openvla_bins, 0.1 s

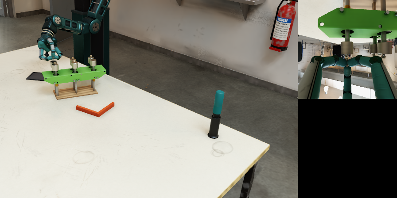R -464 -199 1659, 42 75 -51, 88 -48 2, 4, tips 0 -10 135, 8 5 135, -9 5 135. Base. Camera 1572, 5 -89 -46

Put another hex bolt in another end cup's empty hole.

128 129 128 128 128 128 0 128 128 128 128 128 128 128 128 128 128 128 128
